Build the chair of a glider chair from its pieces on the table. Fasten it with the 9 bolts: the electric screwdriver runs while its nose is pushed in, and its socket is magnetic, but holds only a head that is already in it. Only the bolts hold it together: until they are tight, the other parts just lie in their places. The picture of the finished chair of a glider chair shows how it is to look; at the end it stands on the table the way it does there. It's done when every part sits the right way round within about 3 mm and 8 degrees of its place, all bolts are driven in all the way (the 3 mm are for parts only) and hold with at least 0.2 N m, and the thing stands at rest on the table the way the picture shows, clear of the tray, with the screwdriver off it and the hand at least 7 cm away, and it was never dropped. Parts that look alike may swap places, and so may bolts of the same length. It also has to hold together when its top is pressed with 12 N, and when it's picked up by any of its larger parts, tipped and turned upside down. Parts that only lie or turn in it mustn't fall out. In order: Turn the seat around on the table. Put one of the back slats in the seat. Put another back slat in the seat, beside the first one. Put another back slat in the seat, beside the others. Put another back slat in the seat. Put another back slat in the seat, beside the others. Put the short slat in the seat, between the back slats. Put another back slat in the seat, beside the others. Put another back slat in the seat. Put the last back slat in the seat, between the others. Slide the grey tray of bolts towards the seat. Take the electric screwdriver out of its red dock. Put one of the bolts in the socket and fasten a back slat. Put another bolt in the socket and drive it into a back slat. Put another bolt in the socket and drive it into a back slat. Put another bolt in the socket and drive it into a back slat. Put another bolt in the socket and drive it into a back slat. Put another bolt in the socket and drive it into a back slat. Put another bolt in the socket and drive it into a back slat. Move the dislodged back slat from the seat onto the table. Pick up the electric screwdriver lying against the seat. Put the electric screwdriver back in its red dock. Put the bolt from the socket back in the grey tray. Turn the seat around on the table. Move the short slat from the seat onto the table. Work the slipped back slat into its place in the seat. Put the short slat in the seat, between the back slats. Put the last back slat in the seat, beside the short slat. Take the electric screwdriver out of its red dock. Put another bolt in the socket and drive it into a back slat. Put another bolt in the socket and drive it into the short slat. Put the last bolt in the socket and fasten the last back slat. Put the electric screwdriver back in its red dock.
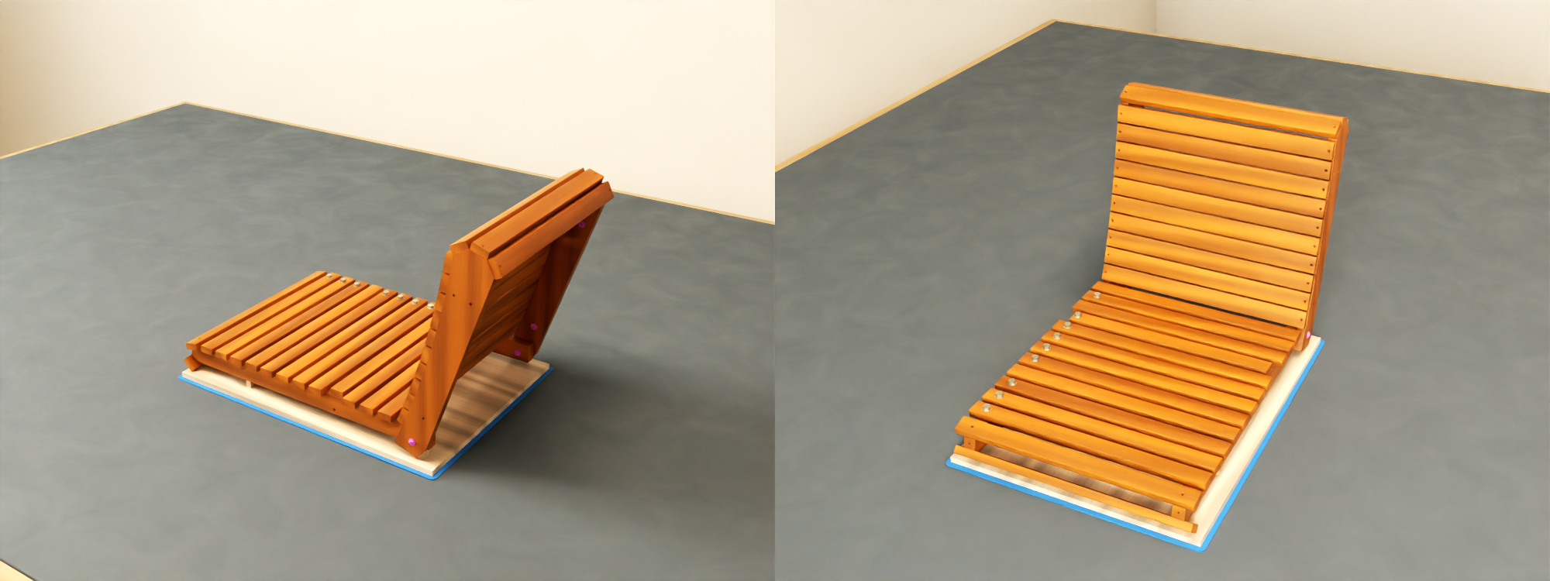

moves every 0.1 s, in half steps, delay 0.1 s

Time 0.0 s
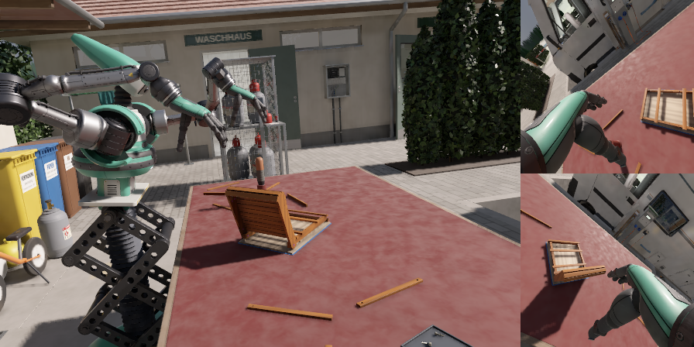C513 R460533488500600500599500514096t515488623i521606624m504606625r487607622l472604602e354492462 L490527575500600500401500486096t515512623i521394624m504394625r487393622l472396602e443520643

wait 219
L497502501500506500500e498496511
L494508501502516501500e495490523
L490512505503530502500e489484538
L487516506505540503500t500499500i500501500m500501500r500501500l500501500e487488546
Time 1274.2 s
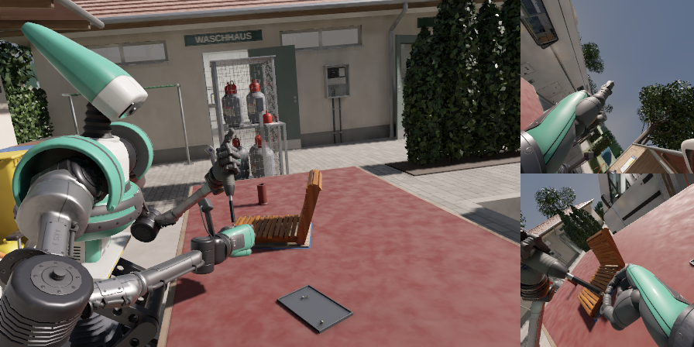C513 R477589473473521594596506526000t518541606i519553608m507545562r490543556l478542551e428560349 L469536480468456416407532519000t565404579i521460574m505459576r489465572l472457575e392607548

hold
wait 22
R500498500499498497500
R501496503504492486500t502517488
R502496504508486474500
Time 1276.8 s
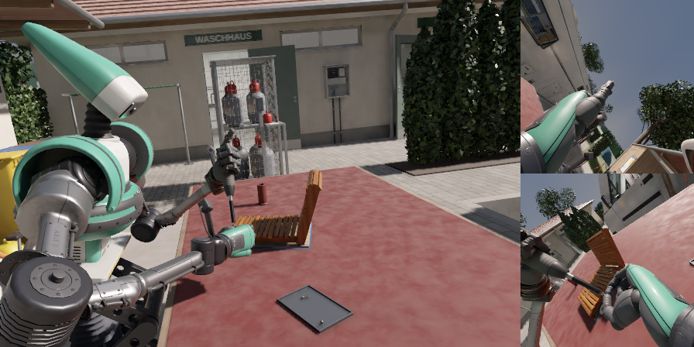C513 R477589473473521594596505527000t518541606i519553608m507545562r490543556l478542551e427561349 L469536480468456416407532519000t565404579i521460574m505459576r489465572l472457575e392607548

R503496502509484468500e461578523
R503494502509486468500
R500496500507492478500
R497494501504496491500
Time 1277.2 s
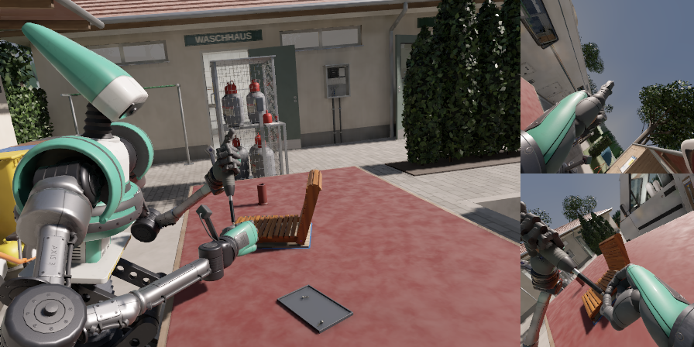C513 R477589474468522592592485536000t518541606i519553608m507545562r490543556l478542551e421573353 L469536480468456416407531519000t565404579i521460574m505459576r489465572l472457575e392608548

R497494501
R498494503
R501496503
R502496504
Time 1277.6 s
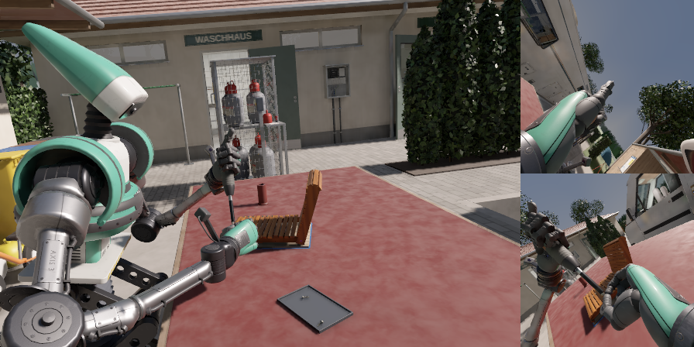C513 R477588474467522592591481537000t518541606i519553608m507545562r490543556l478542551e420576354 L469536480468456416407532519000t565404579i521460574m505459576r489465572l472457575e392608548

R503498502
R503498502 L498500499
R503498502
R503498502499502502500
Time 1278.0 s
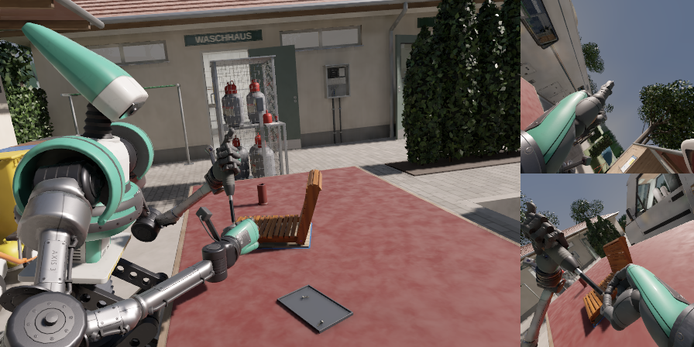C513 R478588474467522592591481537000t518541606i519553608m507545562r490543556l478542551e421576354 L469536480468457416407532519000t565404579i521460574m505459576r489465572l472457575e393608548

R500498500496506514500
R497498501492512526500
R493498500490514529500
R493498500490514529500
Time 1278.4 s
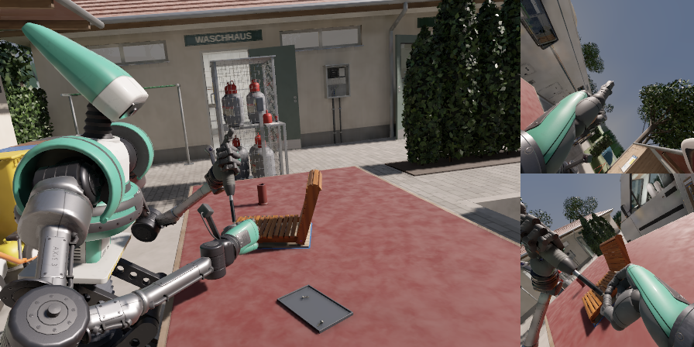C513 R478588474469521593593490534000t518541606i519553608m507545562r490543556l478542551e424571352 L469536480468457415407532519000t565404579i521460574m505459576r489465572l472457575e393608548

R495498497493512522500 Lr500499496
R496498495495508511500
R495498497498502503500i504484487
hold
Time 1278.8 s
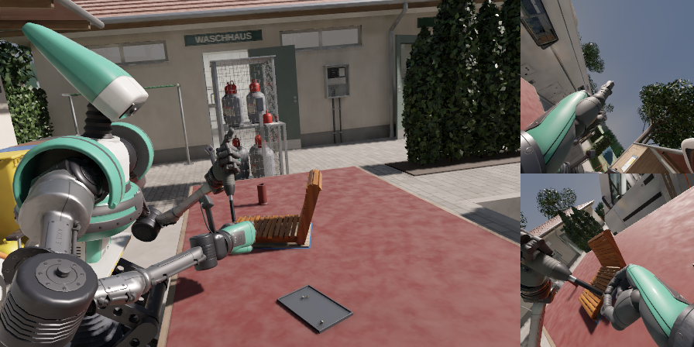C513 R477588474473521594596505526000t517541606i519553608m507545562r490543556l478542551e430559349 L469536480468457415407532519000t565404579i521460574m505459576r489465572l472457575e393607548

Li501500497
hold
hold
R500500500
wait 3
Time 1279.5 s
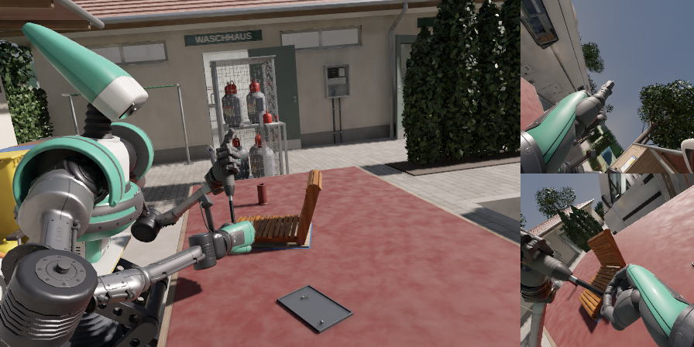C513 R477588474473522594596506527000t517541606i519553608m507545562r490543556l478542551e430558349 L469536480468456416407532519000t565404579i522460574m505459576r489465572l472458575e392608548

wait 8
Rt504517488
hold
hold
hold
hold
hold
R500498500500498500500
R500498500498488506500
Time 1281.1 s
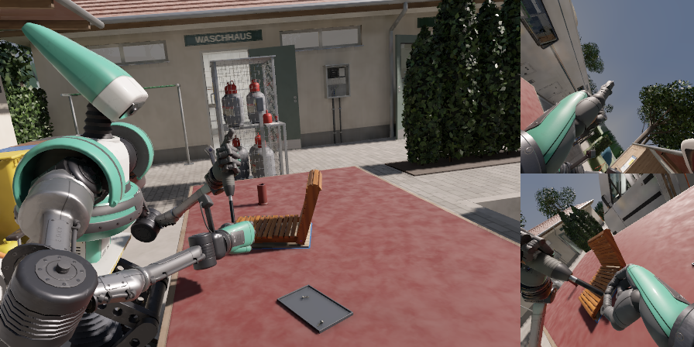C513 R477588474473522594596506527000t518541606i519553608m507545562r490543556l478542551e430558349 L469536480468456416407532519000t565404579i522460574m505459576r489465572l472458575e392608548

R501496503498474513500
R502496504499466516500e529502514
R503498502499466516500
R500498500498482506500
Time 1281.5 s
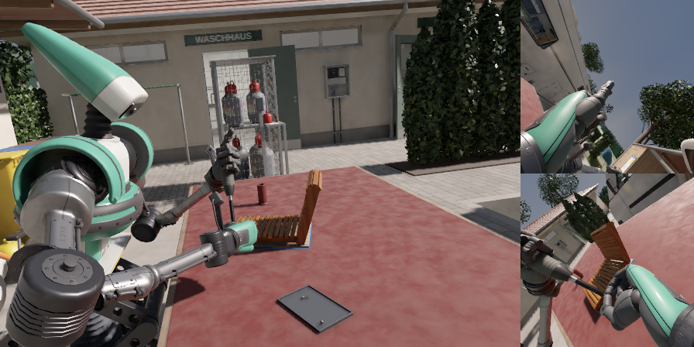C513 R476587474458520589591513540000t518541606i519553608m507545562r490543556l478542551e433559350 L469536480468457416407532519000t565404579i522460574m505459576r489465572l472457575e392607548

R498498499498500499500i504484488
R498498499499496502500
R499498502498480511500
R503498502497468515500
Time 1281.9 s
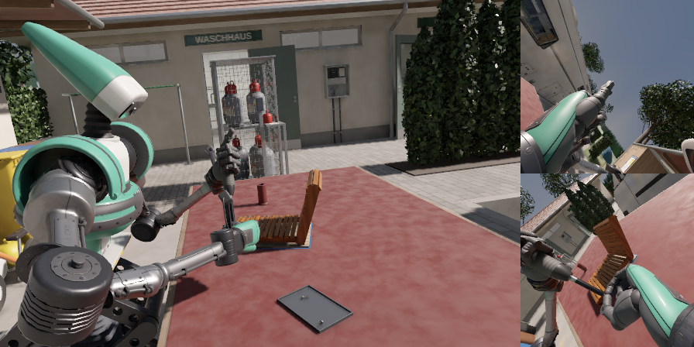C513 R476587474451519585587516547000t518541606i519553608m507545562r490543556l478542551e435559351 L469536480468457416407532519000t565404579i522460574m505459576r489465572l472457575e392607548

R503498502498468513500
R502498501498484506500
R497498501499504497500
R496498499501510496500
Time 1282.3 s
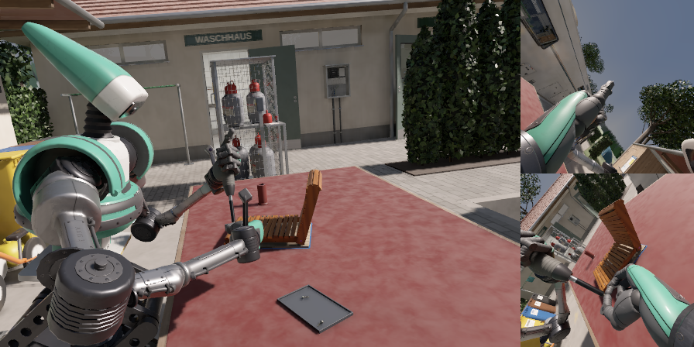C513 R476587474435515574575523562000t518541606i519553608m507545562r490543556l478542551e440562355 L469536480468457416407532519000t565404579i522460574m505459576r489465572l472457575e392607548

hold
R500498500
hold
hold
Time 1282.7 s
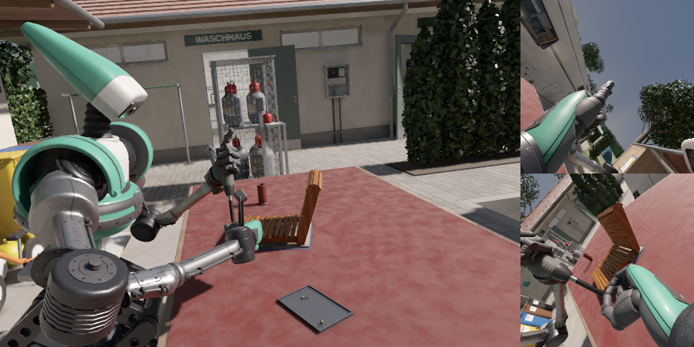C513 R476587474438516577578522558000t518541606i519553608m507545562r490543556l478542551e439561354 L469536480468457416407532519000t565404579i522460573m505459576r489465572l472457575e392607548

hold
hold
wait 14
R500498500500502500500
R500498500499506497500
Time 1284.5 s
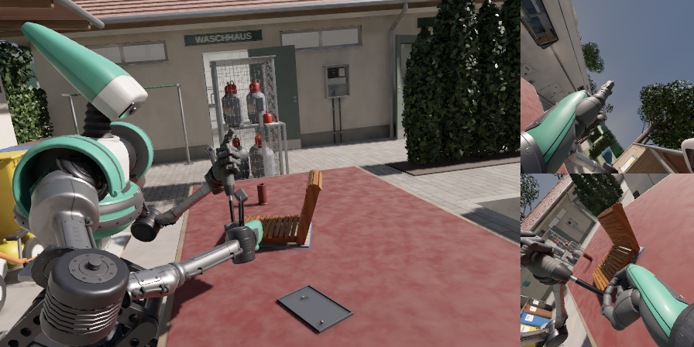C513 R476587474438516577578522558000t518541606i519553608m507545562r490543556l478542551e439561354 L469536480468457416407532519000t565404579i522460573m505459576r489465572l472457575e392607548

R497496501501510496500
hold
R497498501501500498500
R500500500499494502500
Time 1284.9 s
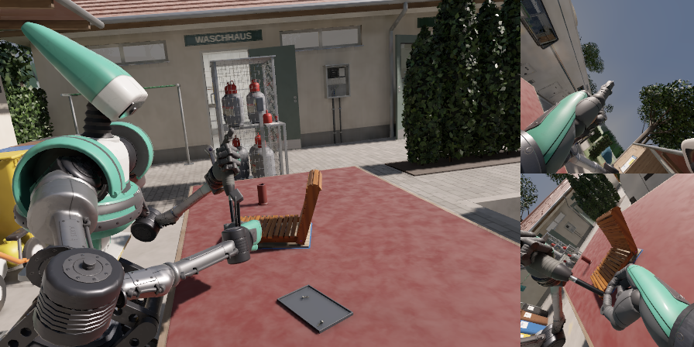C513 R476587474442517580581520555000t518541606i519553608m507545562r490543556l478542551e437560353 L469536480468457416407532519000t565404579i522460573m505459576r489465572l472457575e392607548

R501502498499490504500
R501502498
R500504500
hold
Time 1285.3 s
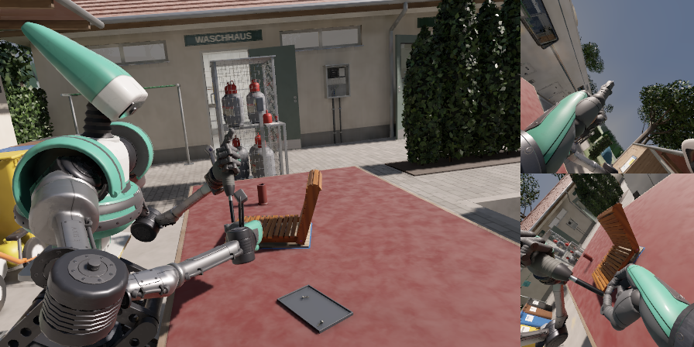C513 R476587474438516577578522559000t518541606i519553608m507545562r490543556l478542551e438561354 L469536480468456416407531519000t565404579i522460573m505459576r489465572l472457575e392607548

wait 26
R501500498
R500498500
hold
R500498500
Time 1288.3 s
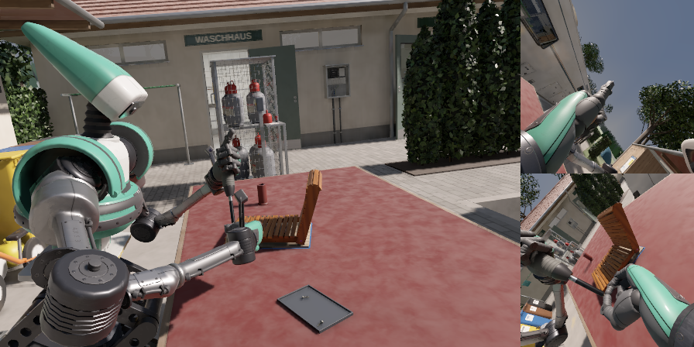C513 R476588474438516577578522558000t518541606i519553608m507545562r490543556l478542551e438561354 L469536480468456416407532519000t565404580i522460573m505459576r489466572l472458575e392607548

R500498500
Rt503516490i503485490
Rt501507496i501493496
Rt500499500i499500500
Ri500501500
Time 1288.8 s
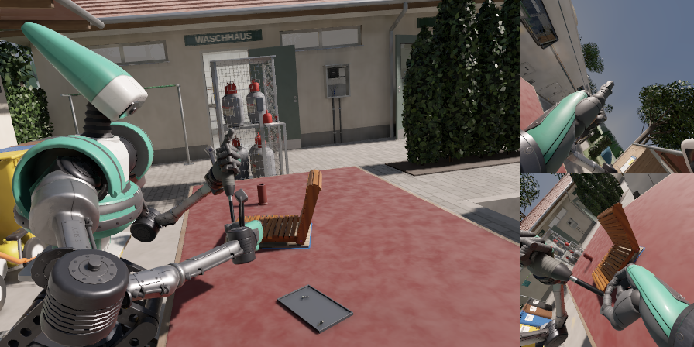C513 R476587474438516577578522558000t518541606i519553608m507545562r490543556l478542551e439561354 L469536480468456416407532519000t565404580i522460573m505459576r489466572l472457575e392607548

Rt500498500i500502500
Rt500497500i500503500
Rt500497500i500504500
Rm500499504r500500503l501499503
Rm500499506r500499504
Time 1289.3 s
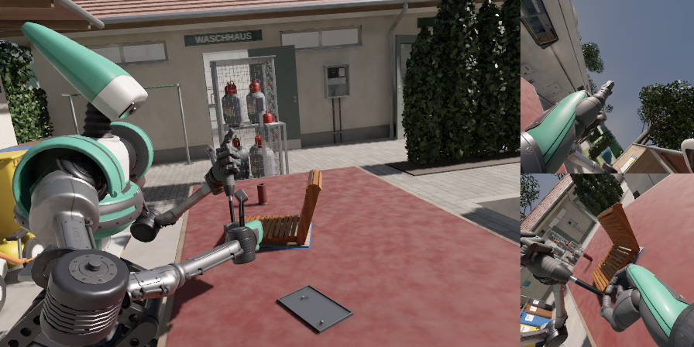C513 R476587474438516577578522558000t518537606i519556608m507545562r490543556l478542551e439561354 L469536480468456416407532519000t565404580i522460573m505459576r489466572l472457575e392607548

Rt500499500m500500507r500498507l501498506
Rm500500506l500499503
R505498492m499500506r500500504 L499490504
R515498481r500500502l500500502 L501480510
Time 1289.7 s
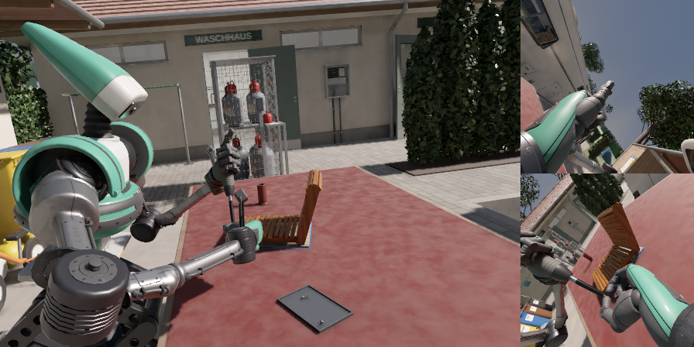C513 R476587474438516577578522558000t518536606i519557608m507544570r490541562l479540556e439561354 L469536480468456416407532519000t565404580i522460573m505459576r489466572l472457575e392607548

R526498481492502495500r500500502 L508478524503498499500
R534498491480506487500m500500501 L518486538506494502500
R535498513468510479500r500499502l501500502 L530500553511490502500e505484544
R530502531460512474500 L538510563512486503500
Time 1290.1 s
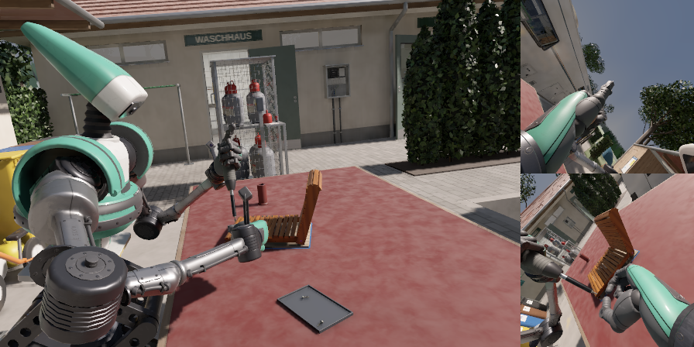C513 R481587471440523577580522556000t518536606i519558608m506544574r490541565l478539558e439559354 L471533484470458415407531518000t565404580i522460573m505459576r489466572l472457575e394606551

R527502546455514470500 L542516568514486504500
R527502551453514469500 L545518570516484505500
R525504552453514467500 L546520568516484505500
R527506554453516467500e572482562 L548522569516484505500
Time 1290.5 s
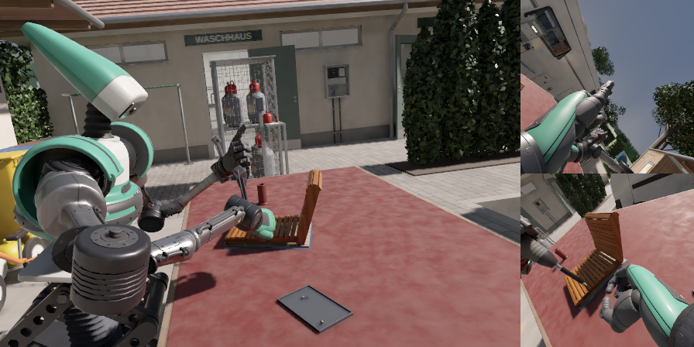C513 R487589478453554570588521543000t518536606i519558608m506544574r490540566l479539559e449553358 L479536497480465409404526511000t565404580i522460573m505459576r489465572l472457575e394602560

R529506555453518467500 L548522569516484505500
R529506555453518467500 L548522572516484505500
R528508556453516467500 L548522572516484505500
R525508557451516468500 L548522572516484505500i500500497
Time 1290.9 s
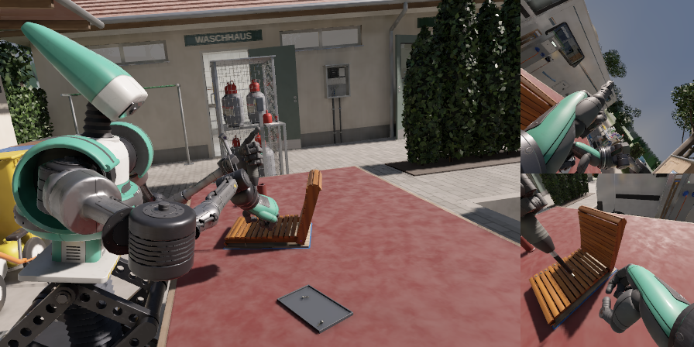C513 R494592488475582552595511528000t518536606i519558608m506544574r490540566l479539559e464550372 L490542511491474404402522503000t565404580i522460573m505459576r489465572l472457575e395598566

R525508557451516468500e562474629 L546522568516484505500
R523510556451514468500 L543520562516486505500
R524510551455514470500 L539518557516486505500
R520510546458512473500 L535518552514488504500
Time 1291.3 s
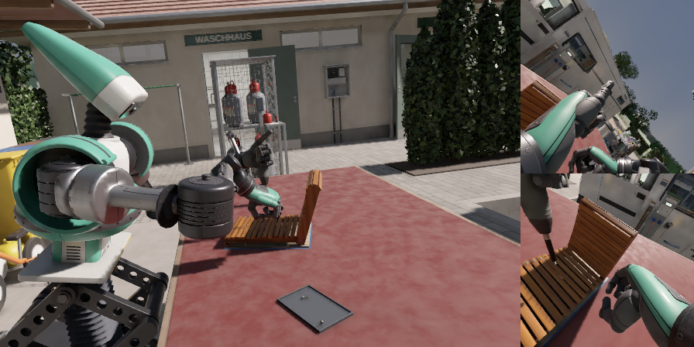C513 R500594499499597524599497516000t518536606i519558608m506544574r490540566l479539559e476546397 L500547525502483401402518495000t565404580i522460573m505459576r489465572l472457575e397595571

R516510541463512476500 L530520546512490503500
R515510536467510478500 L525522538511490502500e505488515
R514508530472508481500 L519526526508492503500
R511506527477506485500e492488574 L512530515
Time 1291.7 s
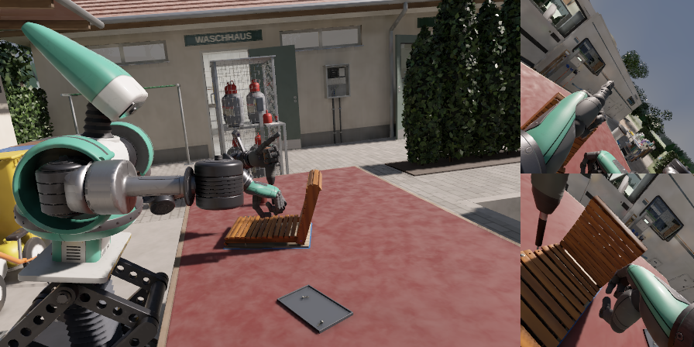C513 R505596506517599498598484510000t518536606i519558608m506544574r490540566l479539559e478543419 L506552534510491401402516489000t565404580i522460573m505459576r489465572l472457575e400592574

R507504522482506488500 L506526506504498501500
R506506516485504490500 L502522501
R503504509490502493500 L498514499
R502500504
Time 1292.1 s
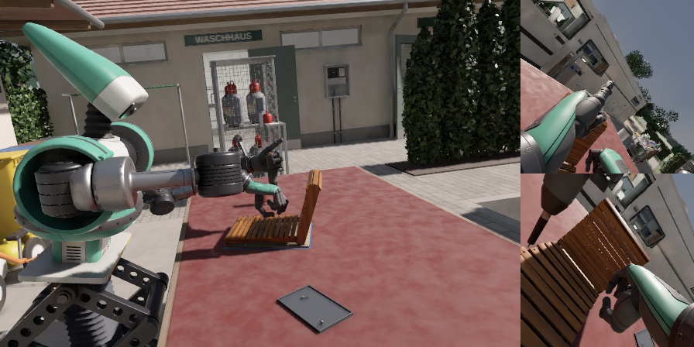C513 R507597510525595483597477509000t518536606i519558608m506544574r490540566l479539559e477541432 L508557537512494401402516487000t565404580i522460573m505459576r489465572l472457575e399592573

hold
hold
hold
hold
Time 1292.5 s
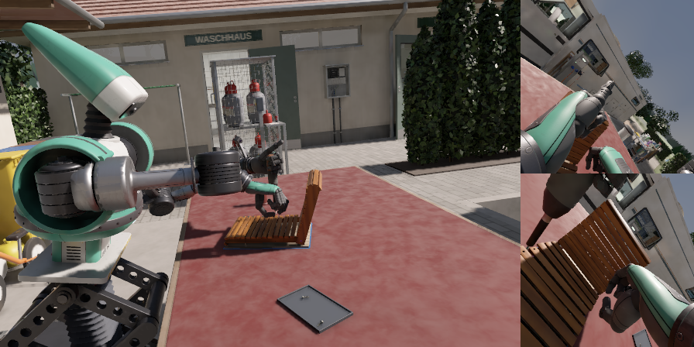C513 R508597511526595481596475510000t518536606i519558608m506544574r490540566l479539559e476541433 L508558537512494401402516487000t565404580i522460573m505459576r489465572l472457575e399593573

hold
hold
hold
hold
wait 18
